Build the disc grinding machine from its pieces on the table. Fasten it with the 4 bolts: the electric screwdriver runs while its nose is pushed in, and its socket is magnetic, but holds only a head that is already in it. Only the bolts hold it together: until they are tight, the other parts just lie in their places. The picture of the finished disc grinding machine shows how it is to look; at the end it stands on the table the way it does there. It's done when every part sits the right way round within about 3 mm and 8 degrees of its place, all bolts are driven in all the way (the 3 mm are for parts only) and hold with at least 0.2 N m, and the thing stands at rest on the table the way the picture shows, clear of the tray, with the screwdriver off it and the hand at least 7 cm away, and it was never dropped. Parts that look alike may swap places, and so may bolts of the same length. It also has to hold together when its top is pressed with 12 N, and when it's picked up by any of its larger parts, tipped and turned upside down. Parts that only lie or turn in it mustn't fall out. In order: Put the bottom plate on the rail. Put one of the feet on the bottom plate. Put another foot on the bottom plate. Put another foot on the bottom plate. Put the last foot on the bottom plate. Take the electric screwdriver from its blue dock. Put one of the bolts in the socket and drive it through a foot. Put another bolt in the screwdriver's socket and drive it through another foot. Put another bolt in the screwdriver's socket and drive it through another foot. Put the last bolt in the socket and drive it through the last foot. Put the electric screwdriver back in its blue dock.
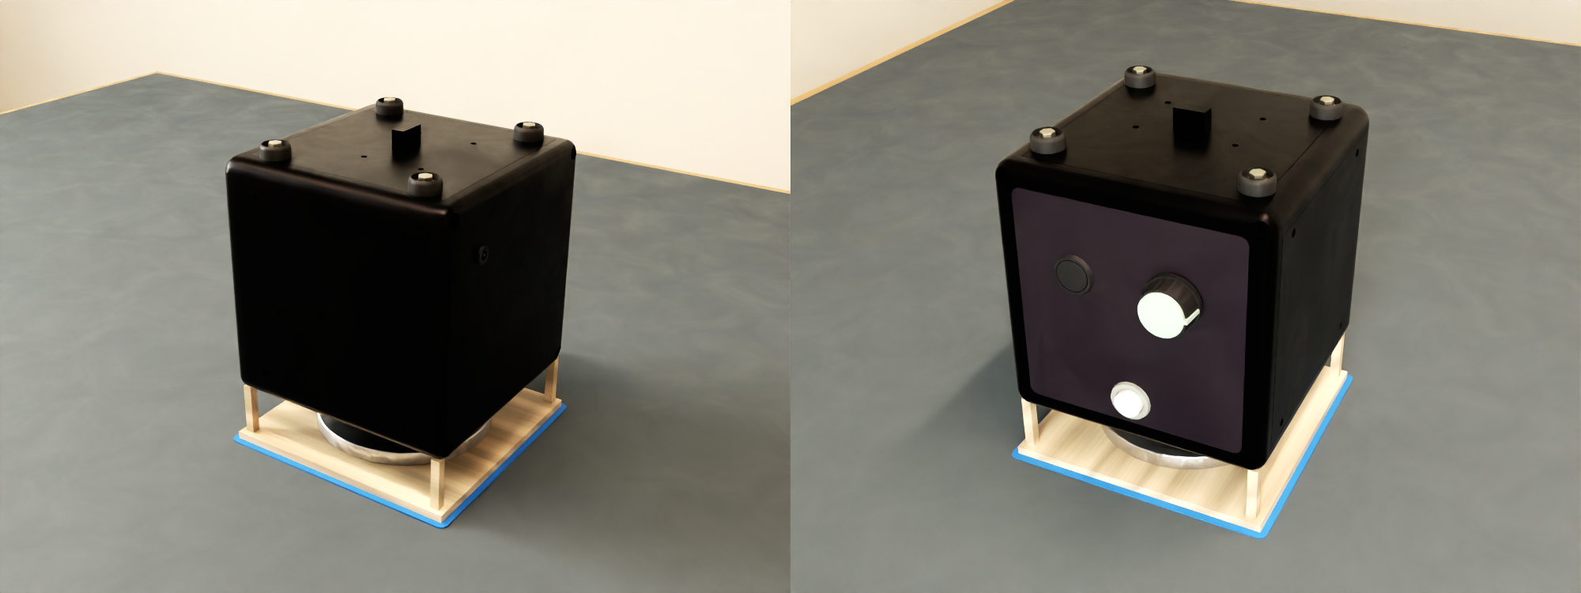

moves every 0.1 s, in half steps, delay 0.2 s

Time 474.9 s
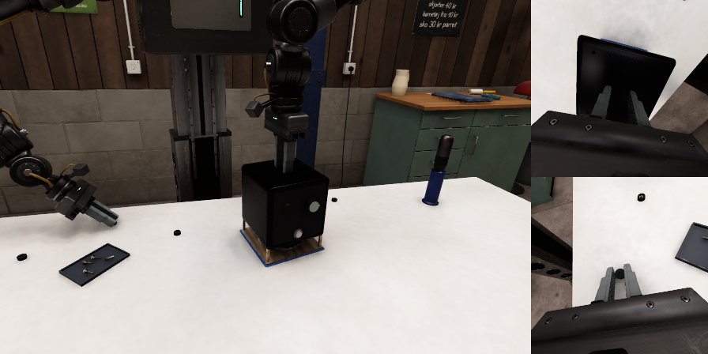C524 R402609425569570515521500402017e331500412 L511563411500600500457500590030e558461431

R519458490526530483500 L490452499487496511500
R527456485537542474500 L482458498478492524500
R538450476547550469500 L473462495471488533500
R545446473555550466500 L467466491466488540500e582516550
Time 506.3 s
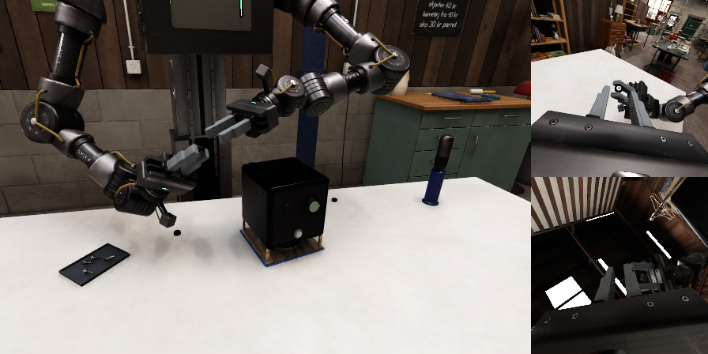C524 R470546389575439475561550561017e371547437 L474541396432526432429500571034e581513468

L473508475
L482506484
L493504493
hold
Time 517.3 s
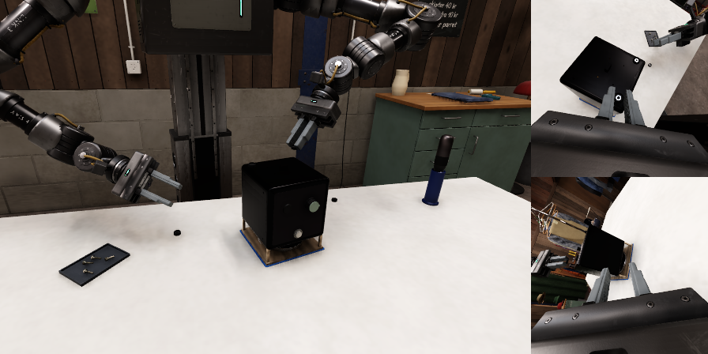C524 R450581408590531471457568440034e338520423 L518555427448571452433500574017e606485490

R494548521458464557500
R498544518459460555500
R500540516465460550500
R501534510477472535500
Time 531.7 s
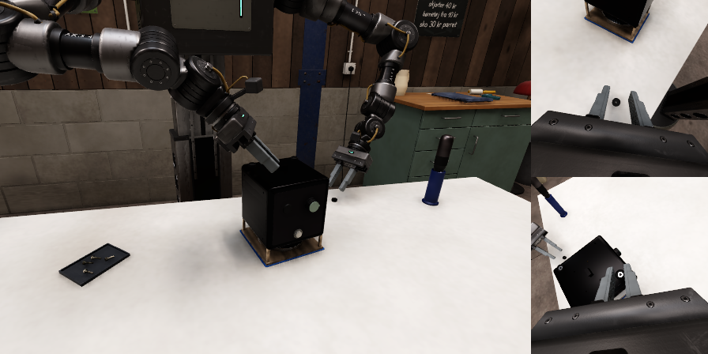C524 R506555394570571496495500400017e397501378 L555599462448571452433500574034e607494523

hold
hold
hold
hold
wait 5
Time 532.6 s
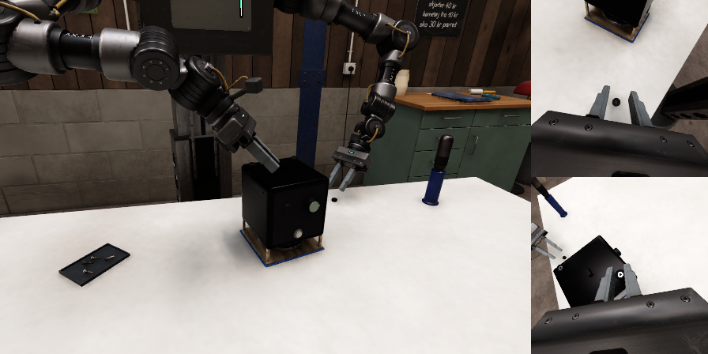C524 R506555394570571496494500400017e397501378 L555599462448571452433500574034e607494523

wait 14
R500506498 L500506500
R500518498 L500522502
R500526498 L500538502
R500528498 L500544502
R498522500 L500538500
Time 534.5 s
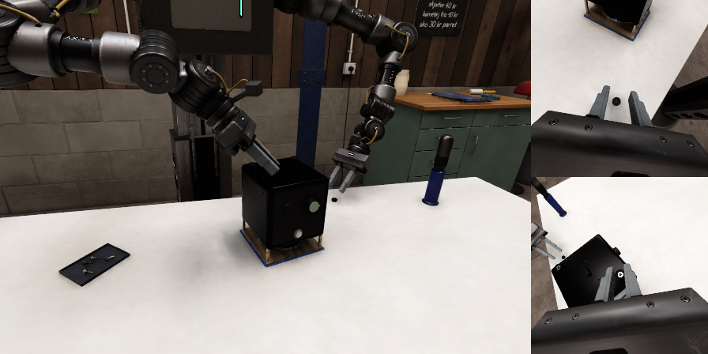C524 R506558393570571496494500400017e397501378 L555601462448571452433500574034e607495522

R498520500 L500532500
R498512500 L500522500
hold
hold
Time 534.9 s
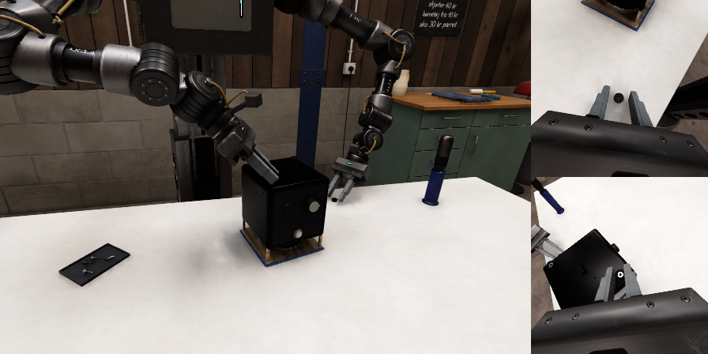C524 R506562393570571496494500400017e396504380 L555608462448571452433500574034e605501520

hold
L498500502500500500466
hold
hold
L500502498
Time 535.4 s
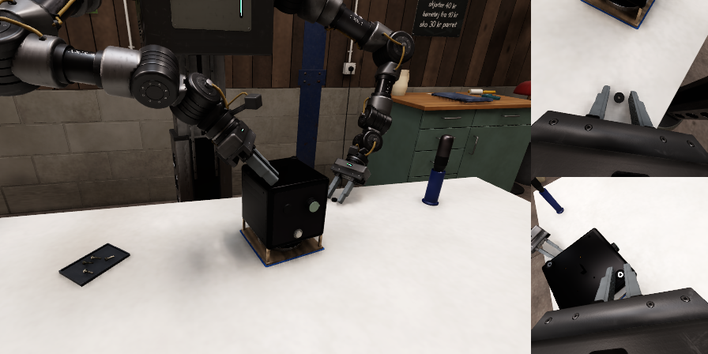C524 R506562393570571496494500400017e396505380 L555609462448571452433500574032e604502519

hold
hold
hold
hold
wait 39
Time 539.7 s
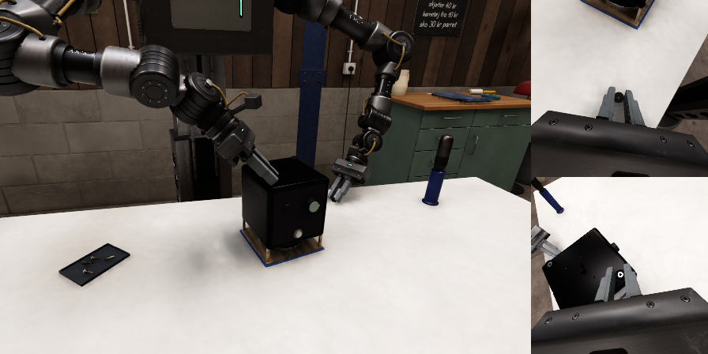C524 R506562393570571496494500400017e396505380 L555609462448570452433500574017e604502519

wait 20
R500502500500498500515
R500502500500498500511
R500500500500500500500
hold
hold
R500492500 L500492500
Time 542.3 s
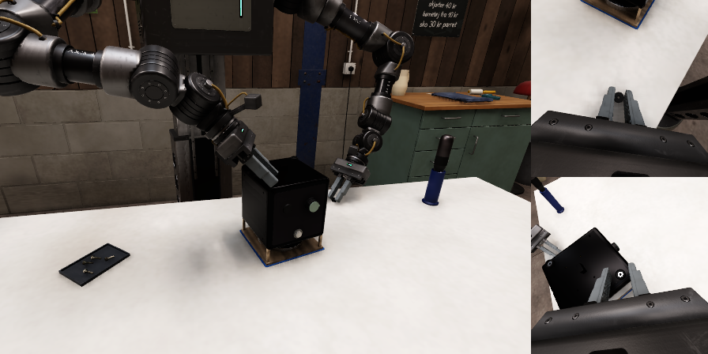C524 R506562393570571496495500400028e396505380 L555609462448570452433500574017e604502519

R500478500500500500506 L500476500
R505454510499498492500 L500462496501492508500
R513436525500496482500 L499458492502480520500
R525430548501492472500 L497458488502466536500
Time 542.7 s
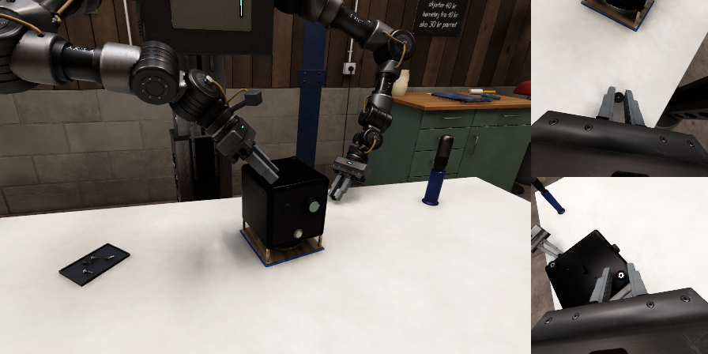C524 R506560393570571497495500400033e396504379 L555606462448571452433500574017e605500520

R540434570502490466500e492530517 L494452483503456550500
R551446585502490462500 L496448478504452560500
R560458592500490462500 L495446474505452566500
R568470587500490460500 L491444471505456570500e488522519
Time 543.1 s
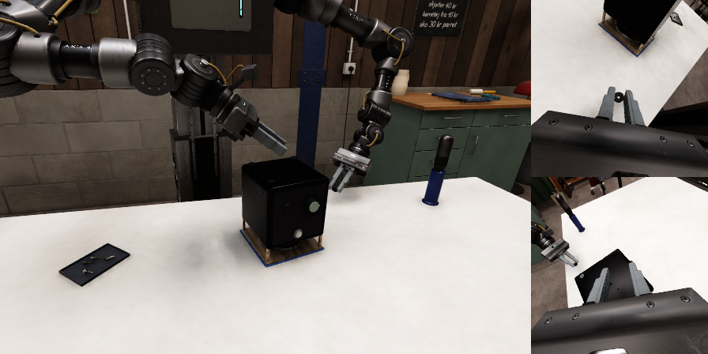C524 R511547403582557501500502400034e394505380 L555598460444558441420479556017e605499525

R575478581500490458500 L488440465508460572500
R569490559500492466500 L486438461506466574500
R554498537499496476500 L485436457506470576500
R534502517 L483436457506474578500
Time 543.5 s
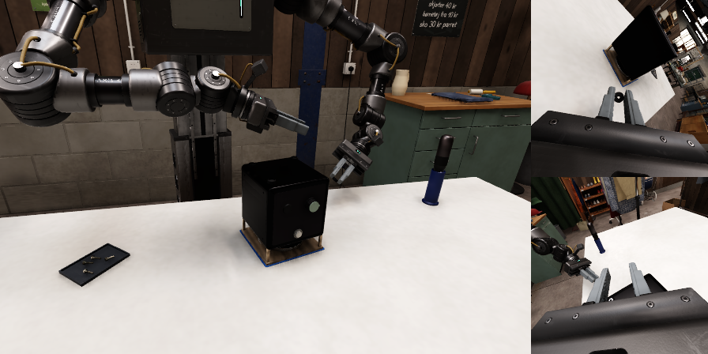C524 R525541420594533507507501400034e398520390 L553586454441534426426441532017e603502530

L483436456506478578500
L481436454506482580500
L481436452504488580500
L481440452505492582500
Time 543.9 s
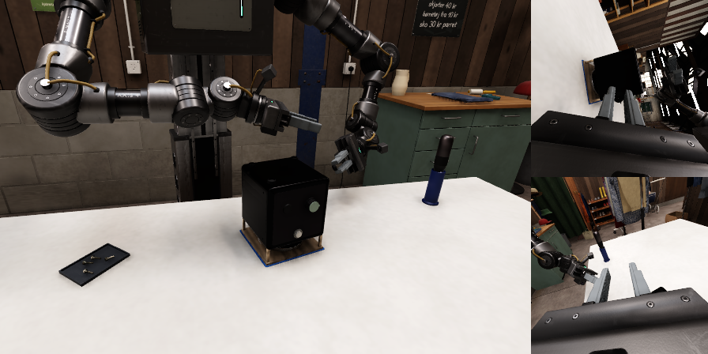C524 R531541423596527508508500400034e404526395 L550574445444507418461410518017e599509532

L481444454503498582500
L481446456501502582500
L481446458498506581500
L479450458498512581500
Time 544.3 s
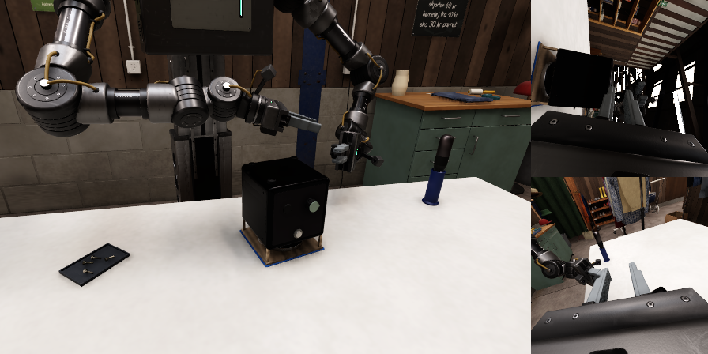C524 R530541423596527508508500400034e404526395 L547563436450480415513402515017e591520532

L480452460496516581500
L480458462494520577500
L482462466494522573500e416562471
L485470471494520557500
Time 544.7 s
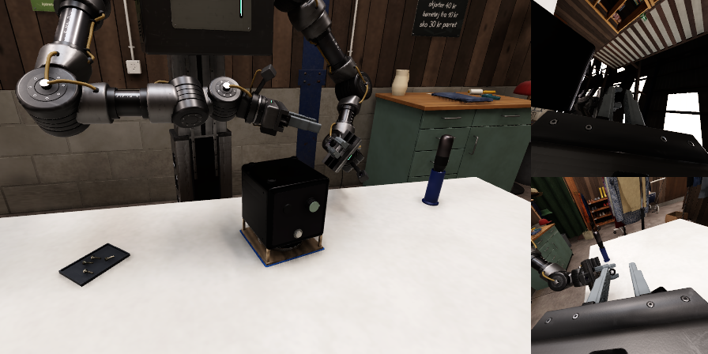C524 R530541423596527508508500400034e404526395 L543553428462454420563424513017e579533529

L487474475496514535500
L492484483497506514500
hold
hold
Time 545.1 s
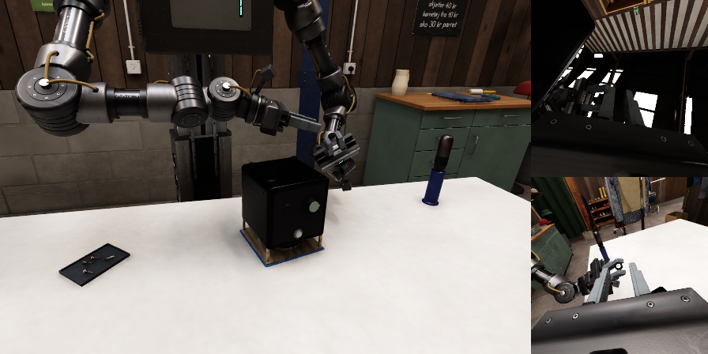C524 R530541423596526508508500400034e404526395 L540547423470440426586449507017e566542524

hold
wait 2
L500498500
hold
hold
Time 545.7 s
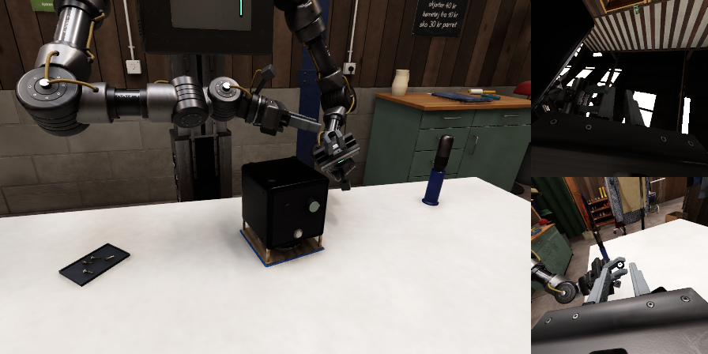C524 R530541423596526508508500400034e404526395 L540547422470439426586450507017e565543523

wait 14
R508502501
R522506502
R537510504
R543512504
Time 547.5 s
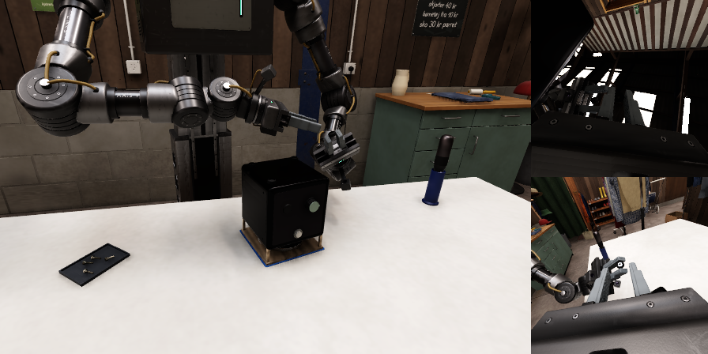C524 R531542423596526508508500400034e404526396 L540547422470439426586449507017e566542523

R539510504
R530508503
R518504502
hold
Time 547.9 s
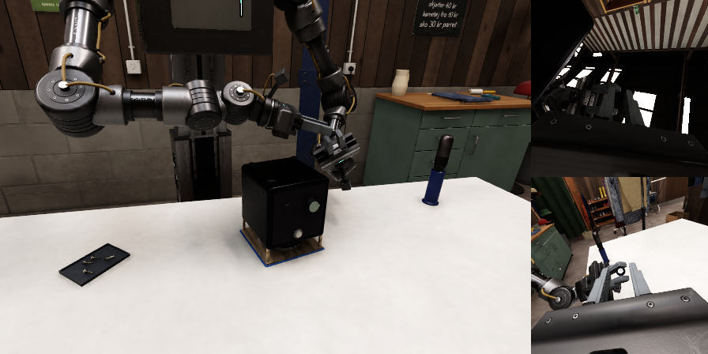C524 R538544424596526508508500400034e411527397 L540547422470439426586450507017e566542523

hold
R500500500500500500466
hold
hold
hold
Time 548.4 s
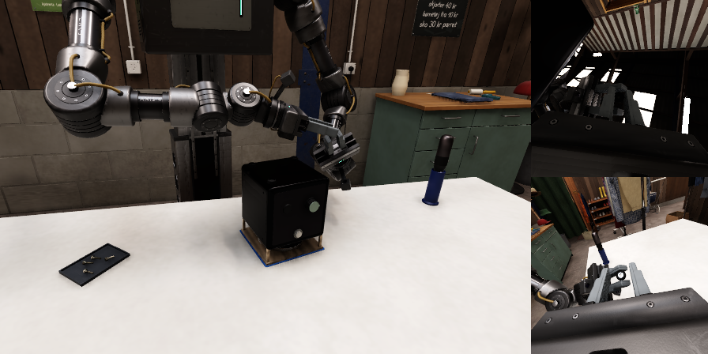C524 R541544424596526508508500400034e413527398 L540547422470439426586450507017e566542523

hold
hold
hold
hold
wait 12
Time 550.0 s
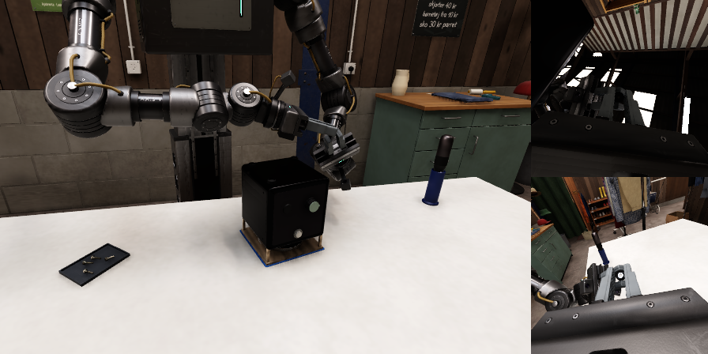C524 R541544424596526508508500400017e413527398 L540547422470439426586450507017e566542524

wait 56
L500500500500500500514
L500500500500500500513
hold
hold
R492498499 L503506506500500500532
R482494498 L508514517
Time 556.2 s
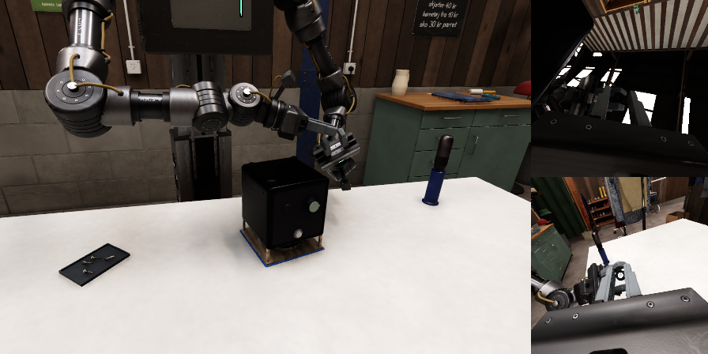C524 R541544424596526508508500400017e413527398 L540547422470439426586450507030e566543523

R471494495498494504500 L519520512504498496500
R469494491495488513500 L535520490513494487500
R472498481490478521500 L554514460522492476500
R479506470487470528500 L570512438530488465500
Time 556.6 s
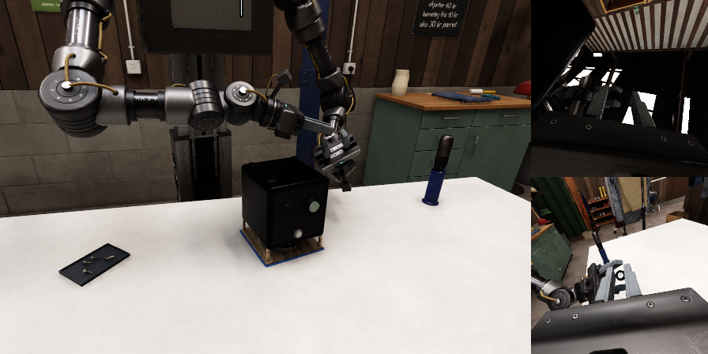C524 R538544424596527509509500400017e411527397 L542549424470440426586449507047e565543525

R484514459485464532500 L581510427534488458500
R485520453486460536500 L587508425534490456500
R487522453488460535500 L589506426534492458500
R491526453487458533500 L593502432532494458500
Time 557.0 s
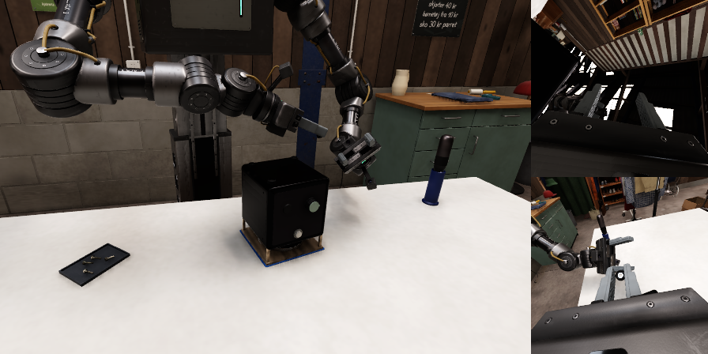C524 R533544419588543522527495404017e412512385 L554551414465461415573432502062e580533522

R494532460489458531500 L596500438532496458500
R496534466491460529500 L598498441532496458500
R498532478494468523500 L601496449534498456500
R499526488495478515500 L602494457536502456500
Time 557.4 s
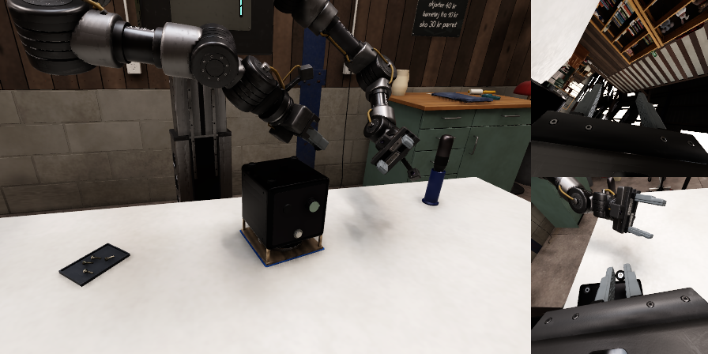C524 R531549410567562539553496416017e423495379 L571552401462489408552415489062e594518516

R497518494497488506500 L608492471535506454500
L605490487537508452500
R498504498 L605490507539510452500
L601488528539512452500e532402479
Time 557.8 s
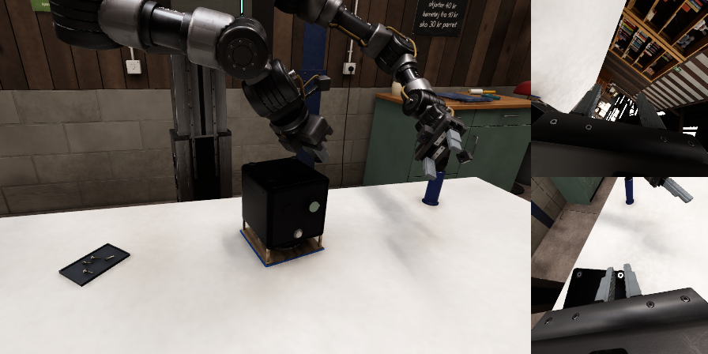C524 R531555407552571547567500426017e434488380 L592551392463521409526409469062e604501509

L594490550539514454500
L584490572540518456500
L576490589540520458500
L565492600540522460500
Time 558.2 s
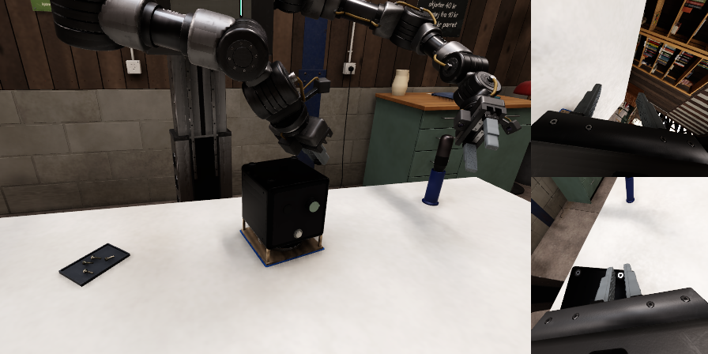C524 R531555406552571547567500426017e434488380 L611550396469554422494416445062e610483505

L552494609540522464500
L542494614541524466500
L535496619539524470500
L527498620539526472500e503454526
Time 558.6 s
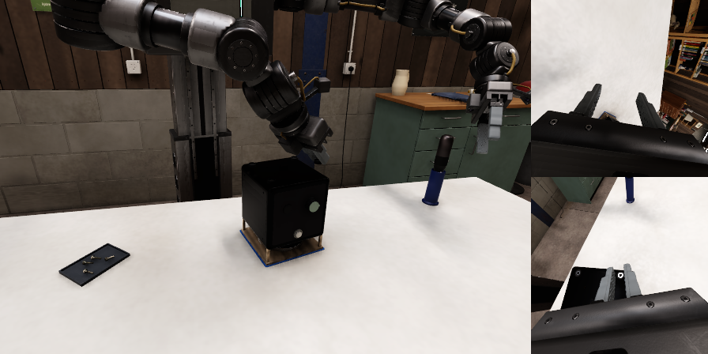C524 R531555407552571547567500426017e434488380 L625548415478579443465439429062e612470507

Re502492500 L521500622539526474500
L515502625541528474500e500470522
L511502622544528475500
R498504502 L504512612546530477500
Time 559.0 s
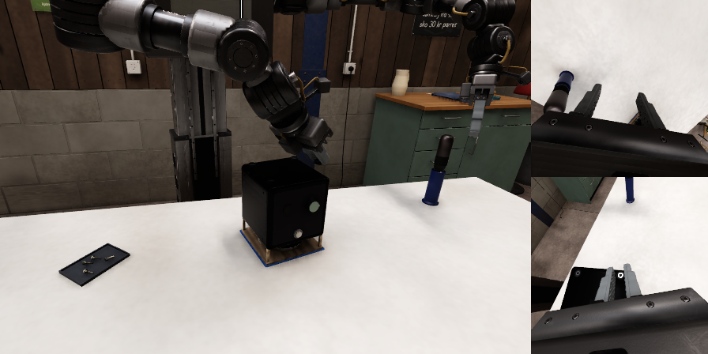C524 R531556407552571547567500426017e434489380 L631548438488594468444467424062e613461513

L503512586536524482500
L500516560523516490500
L498514534510506497500
L497508514
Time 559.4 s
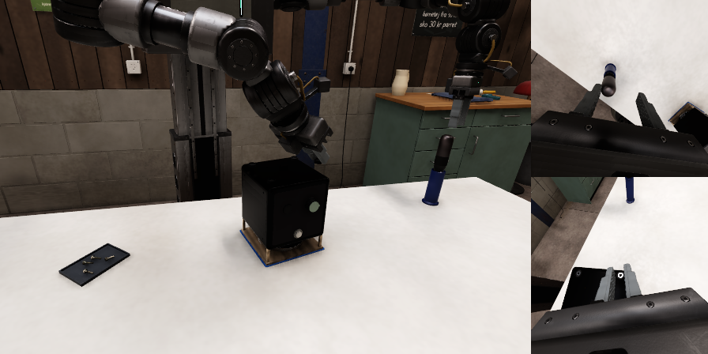C524 R531555407552571547567500426017e435487380 L633548460499600495427496431062e613458516

hold
hold
L498500498
hold
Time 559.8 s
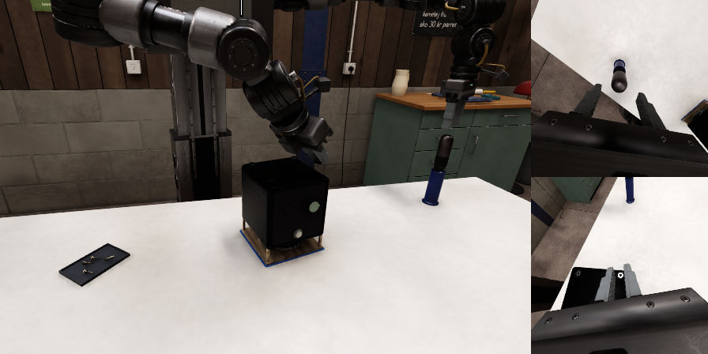C524 R531555407552571547567500426017e435487380 L633550464501600500426500433062e613458517

hold
hold
hold
hold
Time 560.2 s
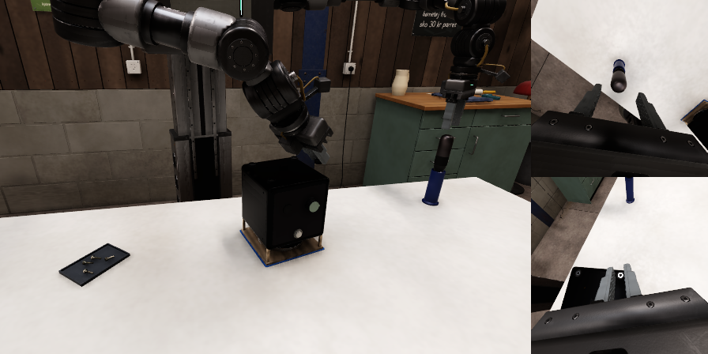C524 R531555407552571547567500426017e435487380 L633550464501600500426500433062e613458517

hold
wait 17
R500510500 L500508500
R500522500 L502520502
R500528500 L502540502
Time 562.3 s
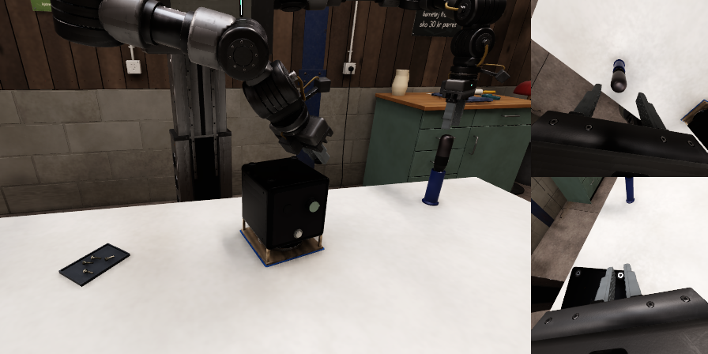C524 R531555407552571547567500426017e435487380 L633550464501600500426500433062e613458517

R500526500 L502556502
R500520500 L502566500
R500518500 L502570500
R500512500 L500564500
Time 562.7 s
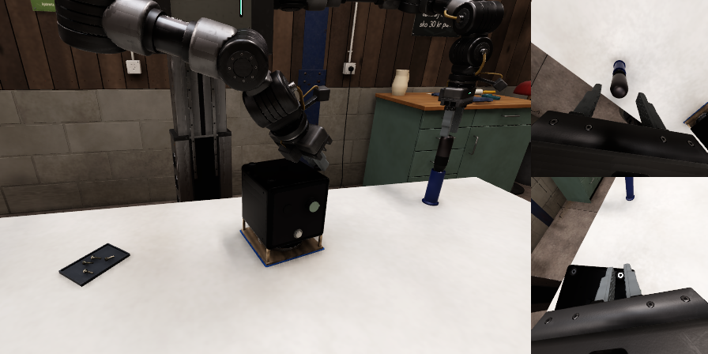C524 R531560407552571547567500426017e435489381 L633557464500600500426500433062e613461515

L498556500
L498540502
L498530502
L500516500
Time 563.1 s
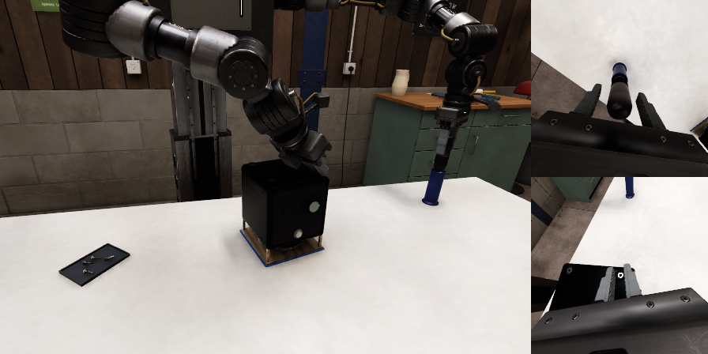C524 R531562407552571547567500426017e436491382 L633569464500600500426500433062e613467512

hold
hold
L498500500500500500460
L500500500500500500460
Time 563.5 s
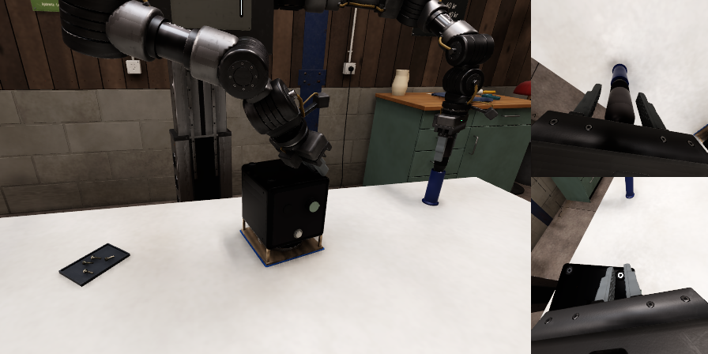C524 R531562407552571547567500426017e436491382 L633574464501600500426500433062e613469510

L500500500500500500460
L500498500500500500460
L498500500500500500461
hold
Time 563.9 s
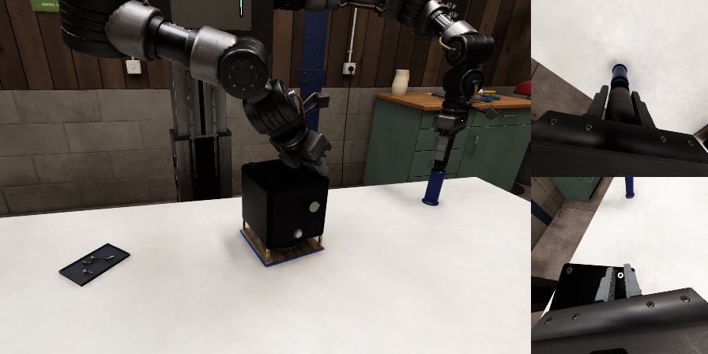C524 R531562407552571547567500426017e436491382 L633574464500600500426500433036e613469510

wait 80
R500500500500500500514
R500500500500500500511 L500500500
Le499494494
hold
hold
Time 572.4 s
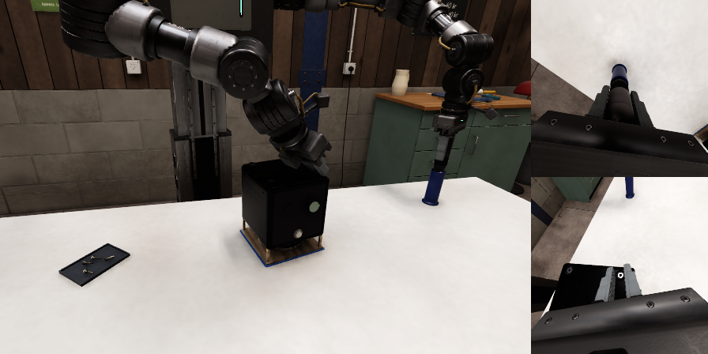C524 R531562407552571547567500426017e436491382 L633574464501600500426500433036e613469511

hold
R500492500500500500496 L500492500
R500476500 L500480500
R492460499502506504500 L500464500
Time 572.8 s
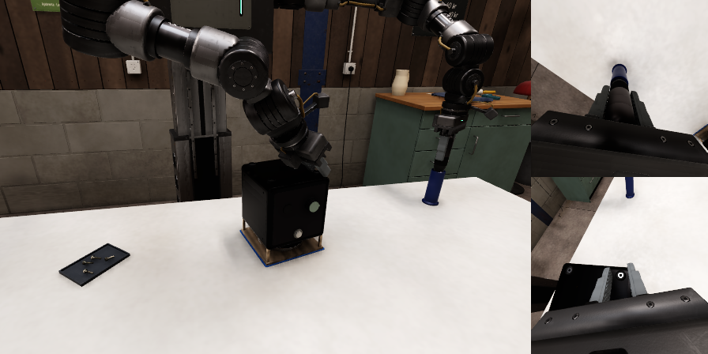C524 R531562407552571547567500426028e436491382 L633574464500600500426500433036e613468510

R480448500505514512500 L498448500
R460452498513530527500 L498434500
R437462495521548542500 L498416500
R413484493528564551500 L498404500
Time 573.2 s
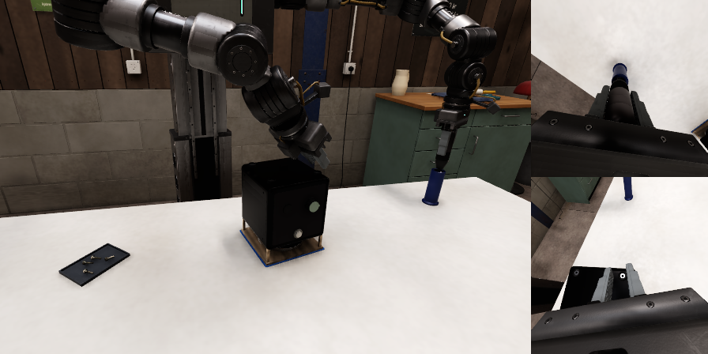C524 R530556406552572546564503423024e434487380 L634569464500600500426500433036e613465512

R394498489526570556500 L498396500
R382514488524570552500 L489402495500504504500
R380524488519566546500 L475418489497510510500
R380532488518564540500 L449436477494518519500e498470504
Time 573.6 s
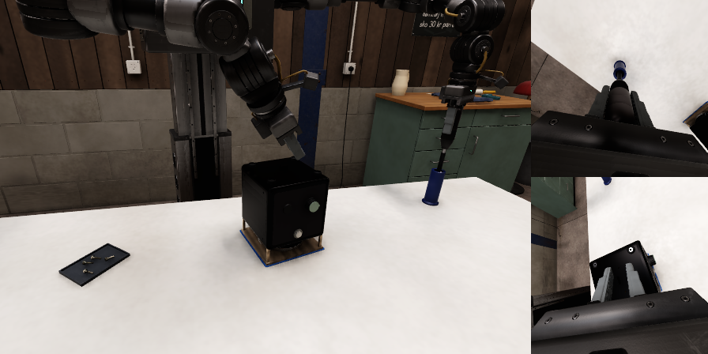C524 R515551405545580539526531408024e423485376 L634551465501600500426500433036e613459517

R384536488516562539500 L420446466489526525500e498468500
R386540488514560535500 L399452458487530530500
R386544488510558533500 L389458453487528528500
R384550488509556531500 L385466454488524523500
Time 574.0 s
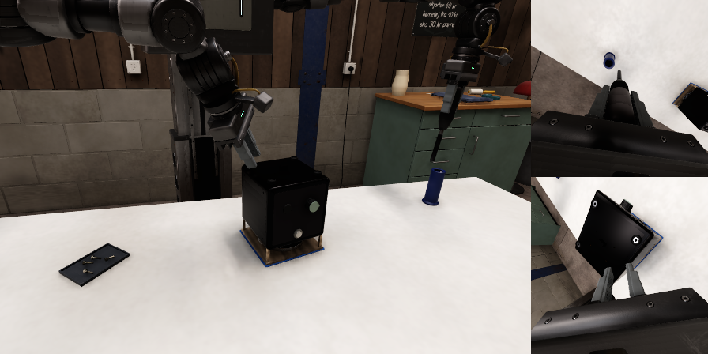C524 R492557403536588532475542413024e407488374 L625538461490599496420490441036e613453519

R388548488507556529500 L384470452488520521500
R390550487507558527500 L385474454488518519500e498494484
R392554485505558528500 L385478454488516519500
R394556485503560526500 L385478454488516517500
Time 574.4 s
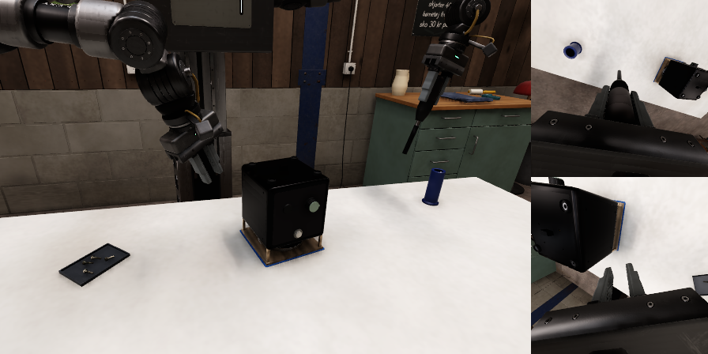C524 R471565400528593525436538433024e392491375 L604531452474596491414472457036e613452517

R396558485501560526500 L385482454488516517500
R396560485501564524500 L385484454488516515500
R398564485501568524500 L383486454488514515500
R400566484497572524500 L383486454488514515500
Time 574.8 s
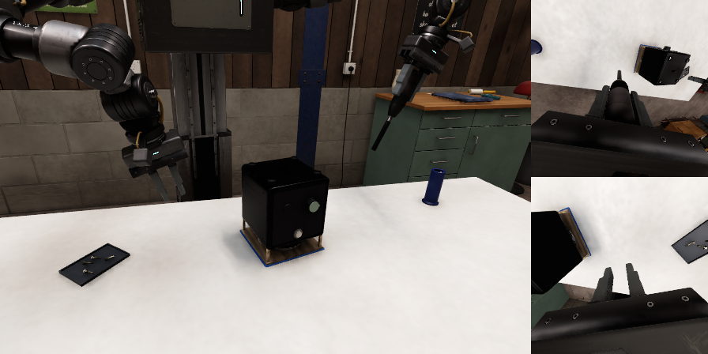C524 R450576397520596518409525466024e378495379 L582527443462592487414460469036e613451512

R402568484495578525500 L381486454488514517500
R412568485492584523500 L381488456488514517500e492508445
R428564485490588521500e478526520 L383490456486512516500
R446556488490574517500 L381492456486512516500
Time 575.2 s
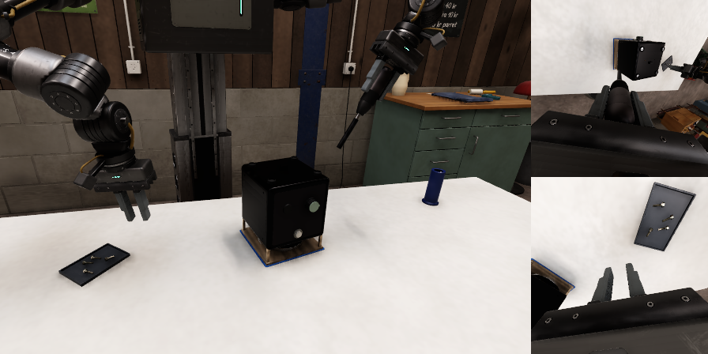C524 R431589394510599509401509512024e367499384 L560525434452586485416450481036e612453503

R465544492491546511500 L381494454486514516500
R479530496496518504500 L383498456486514516500
R492516499498506502500 L381502456484512516500e474528424
Re500502500 L383504456482512516500
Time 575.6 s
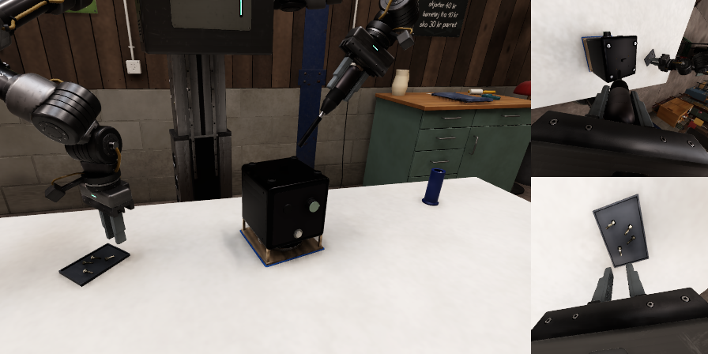C524 R419600391501600501418500557024e363504388 L538524426443580482420441492036e610456491

R500498502 L381508456482514518500e466538423
L383516458480514518500
L387516456478514518500
L389526459478512518500
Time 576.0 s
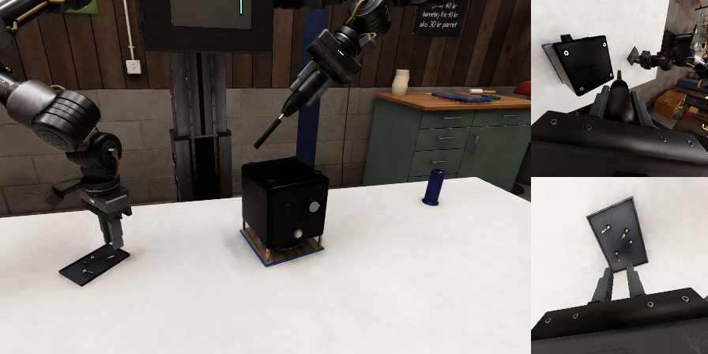C524 R418602392500600500419500559024e363505389 L516526418434572479426434506036e604462476

L392536463476512521500
L406534470480510516500e455568452
L429528477
L458516486
